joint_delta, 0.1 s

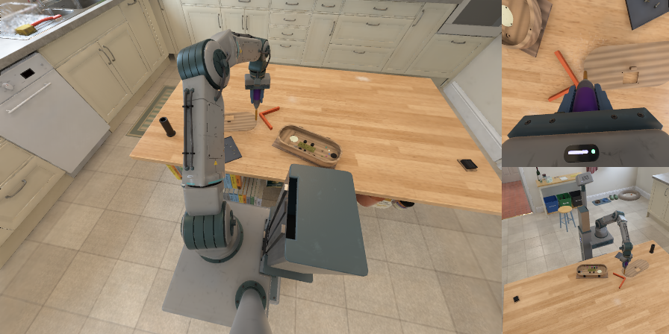R joints 77 47 -30 69 23 69 -29, 30 -629 141, 0 0 -100, 97 23 0, 34. Torso joints 430. Base. Head -80 58. Camera -65 82 667, 9 -52 -85, -99 -17 0

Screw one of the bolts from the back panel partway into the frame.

R474511450503539508647490 T501 B500500500 E501500
